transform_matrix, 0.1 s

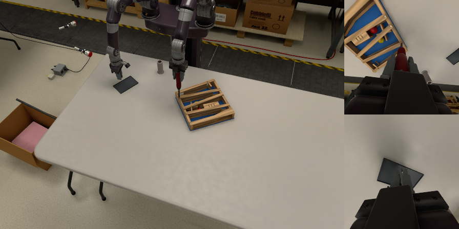R 443 -290 54, 0 0 -100, -100 -7 0, 10. L 505 149 225, 3 -1 -100, -9 -100 1, 34. Base. Camera 1620 533 1372, -58 -23 -78, -32 95 -4
right matrix: 0.071 -0.997 0.002 0.443 -0.997 -0.071 0.001 -0.290 -0.001 -0.002 -1.000 0.054; gripper: 0.010
left matrix: 0.996 -0.088 0.030 0.505 -0.087 -0.996 -0.008 0.149 0.030 0.006 -1.000 0.225; gripper: 0.034
base: 0.000 0.000 0.000

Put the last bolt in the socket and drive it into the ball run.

right matrix: 0.071 -0.998 0.001 0.442 -0.998 -0.071 0.000 -0.281 0.000 -0.001 -1.000 0.044
left matrix: 0.996 -0.088 0.033 0.505 -0.088 -0.996 -0.003 0.150 0.033 0.000 -0.999 0.223; gripper: 0.025
